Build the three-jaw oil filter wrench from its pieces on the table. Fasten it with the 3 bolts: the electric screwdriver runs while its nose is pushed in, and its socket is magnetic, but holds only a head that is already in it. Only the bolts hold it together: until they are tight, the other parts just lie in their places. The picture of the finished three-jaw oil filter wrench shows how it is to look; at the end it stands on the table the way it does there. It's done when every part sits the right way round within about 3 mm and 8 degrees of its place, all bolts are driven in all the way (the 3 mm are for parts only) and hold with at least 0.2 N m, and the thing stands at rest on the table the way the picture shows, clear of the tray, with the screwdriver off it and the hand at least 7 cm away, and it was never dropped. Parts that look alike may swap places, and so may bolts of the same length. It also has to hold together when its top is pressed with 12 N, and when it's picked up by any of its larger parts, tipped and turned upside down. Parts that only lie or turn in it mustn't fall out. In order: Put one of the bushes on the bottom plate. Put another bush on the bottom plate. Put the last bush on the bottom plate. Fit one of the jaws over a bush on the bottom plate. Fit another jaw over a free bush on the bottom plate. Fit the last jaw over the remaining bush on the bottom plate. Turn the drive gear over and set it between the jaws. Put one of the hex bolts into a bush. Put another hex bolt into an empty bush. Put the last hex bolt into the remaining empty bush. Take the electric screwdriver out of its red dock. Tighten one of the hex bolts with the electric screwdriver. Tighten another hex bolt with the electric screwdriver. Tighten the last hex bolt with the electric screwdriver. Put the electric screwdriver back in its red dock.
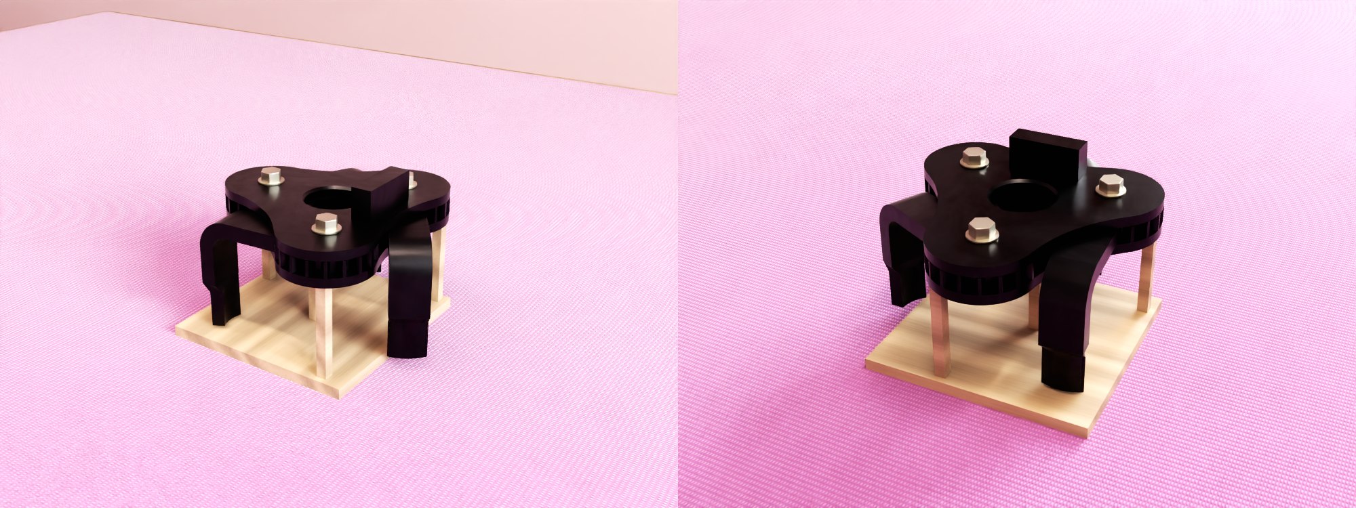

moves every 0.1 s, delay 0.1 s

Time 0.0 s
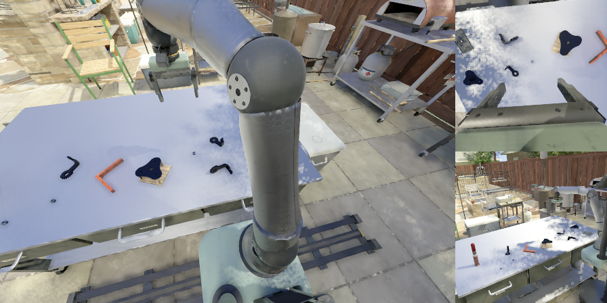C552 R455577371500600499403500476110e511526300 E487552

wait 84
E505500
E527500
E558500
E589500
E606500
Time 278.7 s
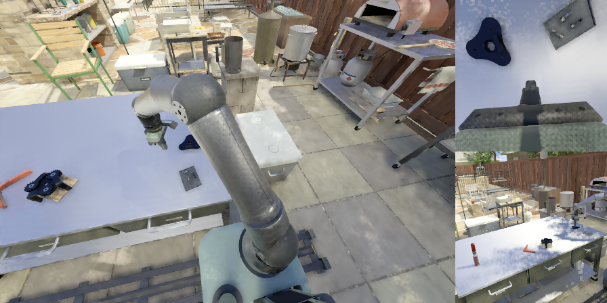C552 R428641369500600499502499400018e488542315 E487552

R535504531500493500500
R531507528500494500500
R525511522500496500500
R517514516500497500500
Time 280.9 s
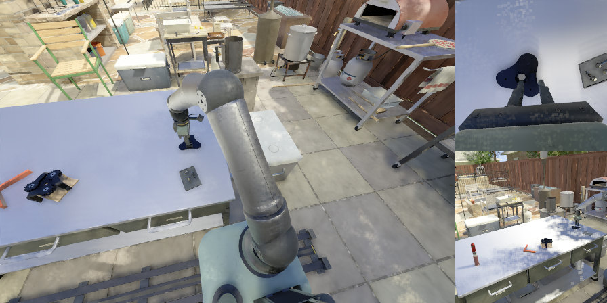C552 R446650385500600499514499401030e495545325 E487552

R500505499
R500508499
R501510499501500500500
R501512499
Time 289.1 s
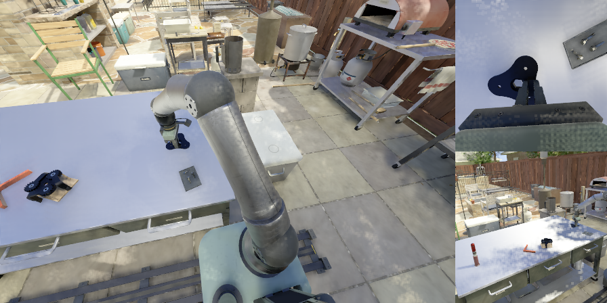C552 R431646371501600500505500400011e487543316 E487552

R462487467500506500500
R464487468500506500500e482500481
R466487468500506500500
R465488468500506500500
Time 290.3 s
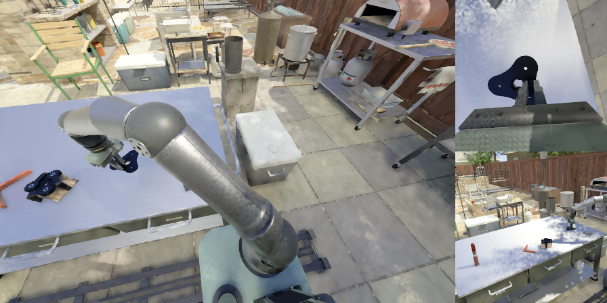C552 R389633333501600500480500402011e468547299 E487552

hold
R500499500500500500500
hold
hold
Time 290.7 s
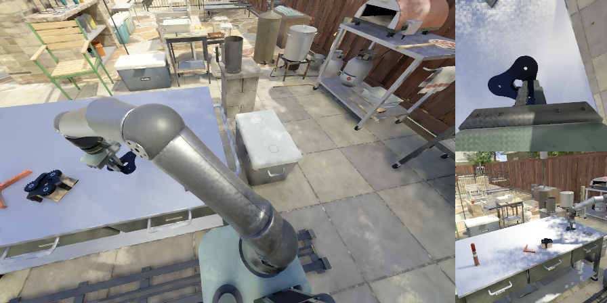C552 R389633333501600499480500402011e468548299 E487552

B500504500
B500513500
B501524500
B501535501
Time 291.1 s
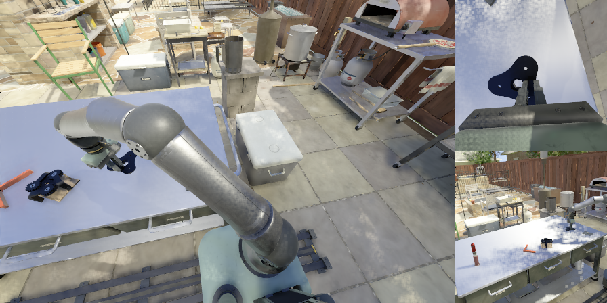C552 R389632333501600499480500402011e466548299 E487552

B501544501
B502552500
B502558500
B502562501
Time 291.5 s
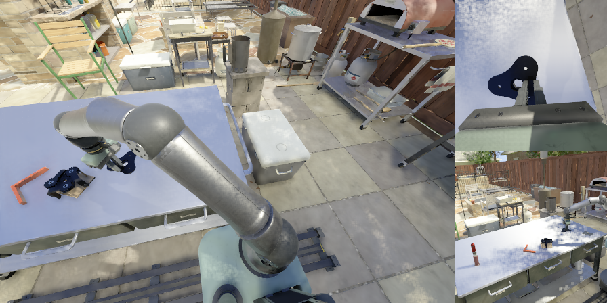C552 R389633333501600499480500402011e464548298 E487552

B502564501
B503564501
B503563501
B502561500
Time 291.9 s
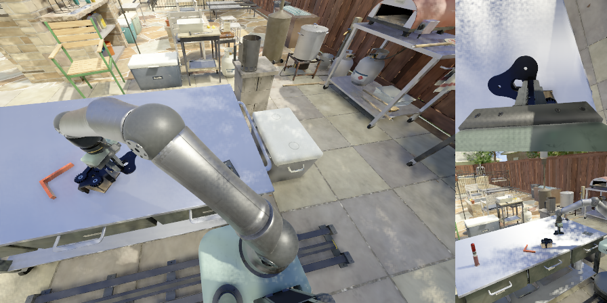C552 R389633333501600499480500402011e464548298 E487552

B502556500
B502549501
B501542501
B501533500
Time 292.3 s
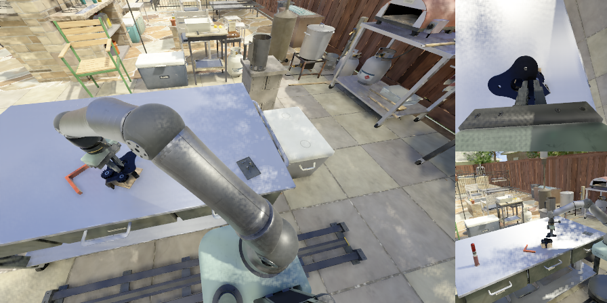C552 R389633333501600499480500402011e466548298 E487552

B501522500
B500511500
hold
hold
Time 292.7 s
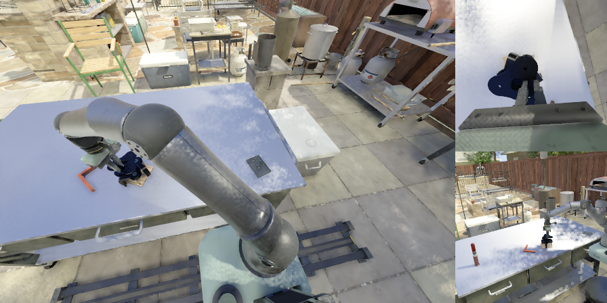C552 R389633333501600499480500402011e468548299 E487552

hold
hold
hold
hold
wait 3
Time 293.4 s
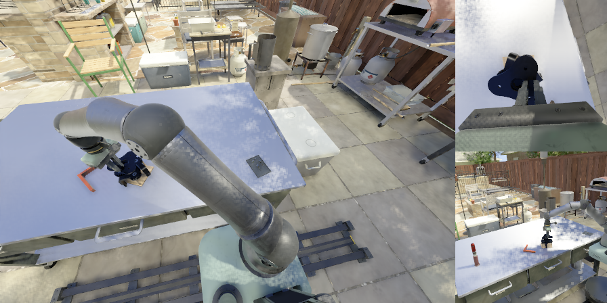C552 R389633333501600499480500402011e468548299 E487552

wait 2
R500500501
R500502502
R500506502
R500510502
R500512502501501500500
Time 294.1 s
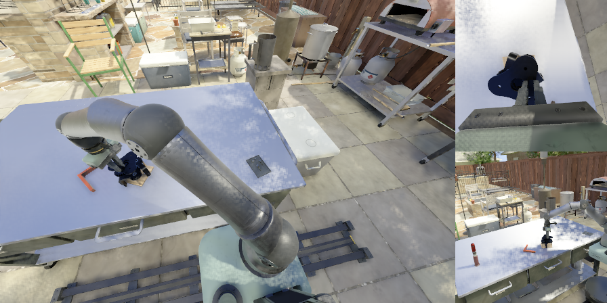C552 R389635333501600499480500402011e467549300 E487552

R500511501
R500509499
R500506499
hold
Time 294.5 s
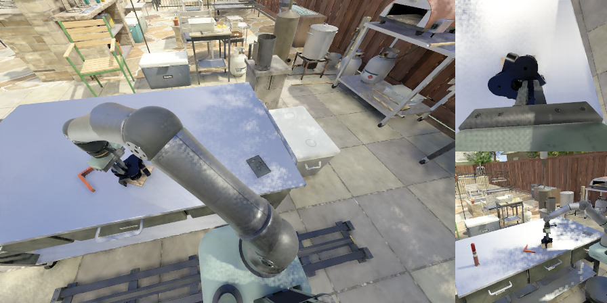C552 R389640333501600500479500402011e466550300 E487552

R500499500
hold
R500499500
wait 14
R500499500
R499501500
R499502500
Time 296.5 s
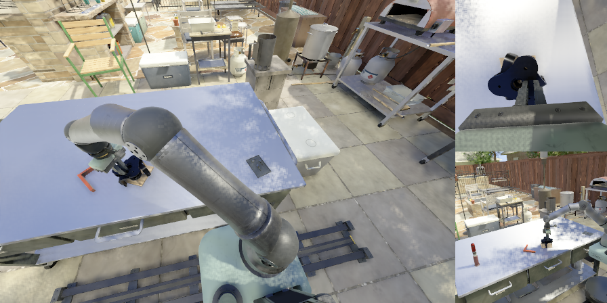C552 R388641333501600500479500402011e466550300 E487552

R499501500
R500500500
hold
R500500500
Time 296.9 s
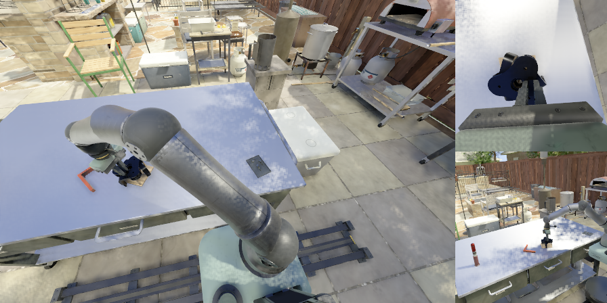C552 R388642333501600500479500402011e465551300 E487552

R500500500
R500500500
R500500500
R500501500
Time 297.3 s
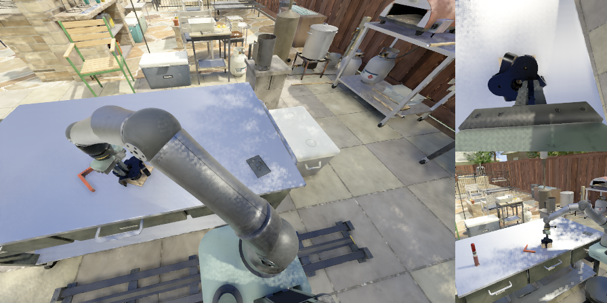C552 R388643333501600500479500402011e465551300 E487552

hold
hold
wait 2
Re502500505
hold
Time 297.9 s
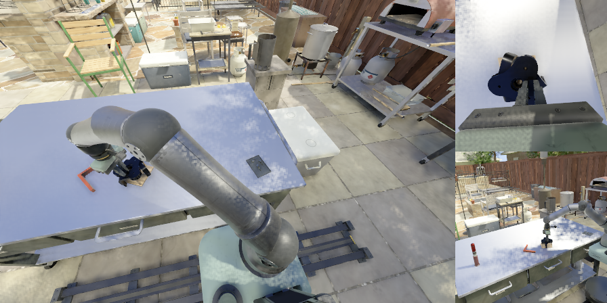C552 R388643333501600500479500402011e465551301 E487552

hold
hold
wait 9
R501500500
R501501500
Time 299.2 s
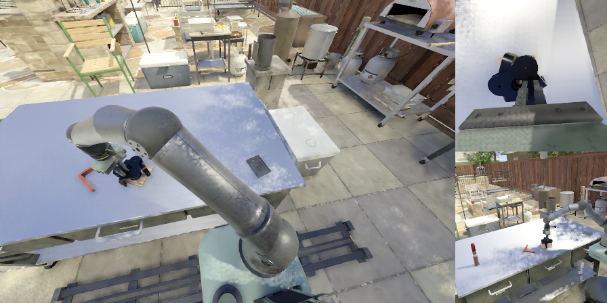C552 R388643333501600500479500402011e466551302 E487552

R500501500
R500501500
hold
hold
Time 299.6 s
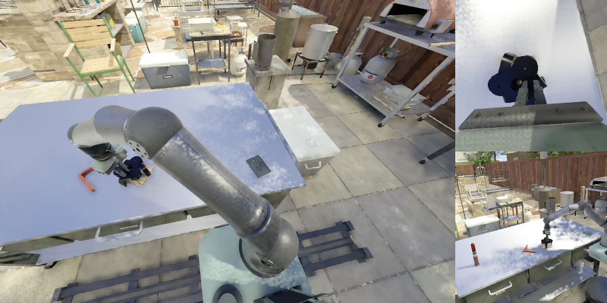C552 R388644333501600500479500402011e466551302 E487552

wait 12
R500502500500500500519
hold
hold
R500500500
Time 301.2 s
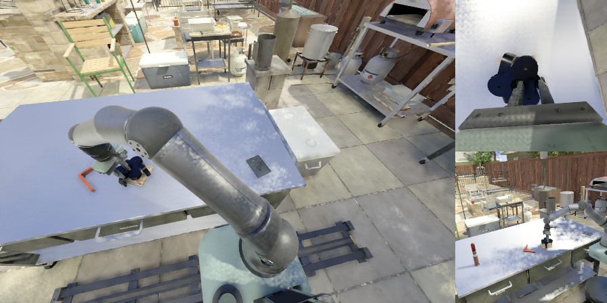C552 R388644333501600500479500402030e465551302 E487552

R500499500
R500497500
R499494500
R499491500
R500488500
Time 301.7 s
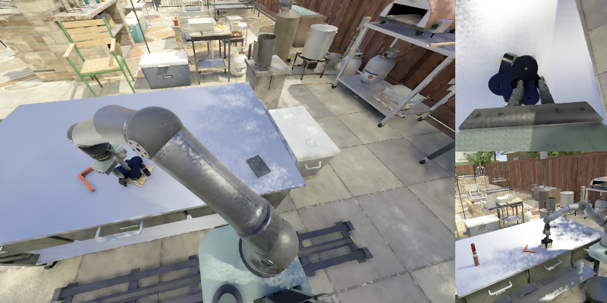C552 R388642333501600500479500402030e466551302 E487552

R500487500
R500489500
R500492500
R500495500
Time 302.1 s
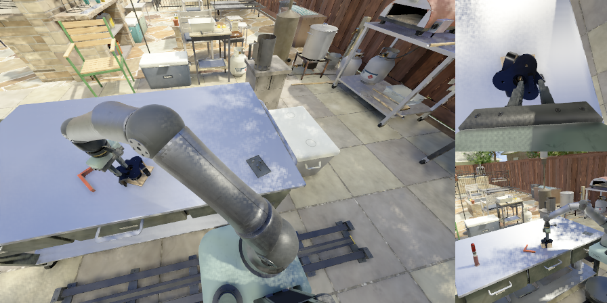C552 R388637333501600500479500402030e467549301 E487552

hold
hold
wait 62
R501500500
R504497501500501500500
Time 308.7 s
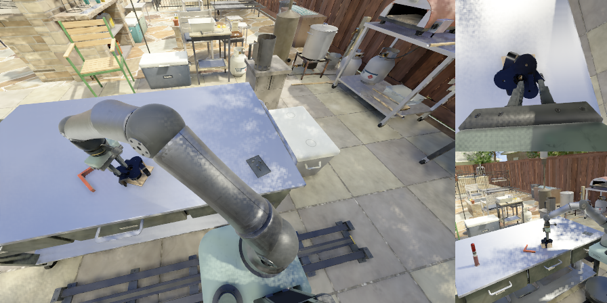C552 R388637333501600500479500402030e467549301 E487552

R508494502499502500540
R519493503499505500540
R530495503500509500533
R541499505500513500500
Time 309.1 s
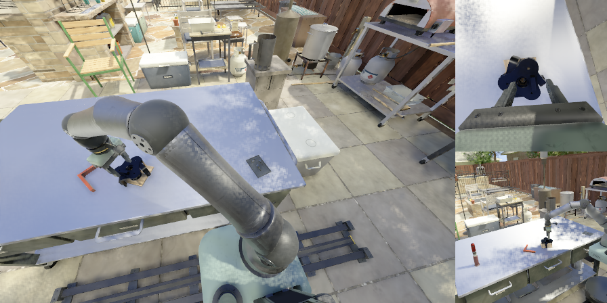C552 R394634334501600499473500404080e473543300 E487552

R547504508500515499500
R550505509500515499500
R551505510500515500500
R552504510500515500500
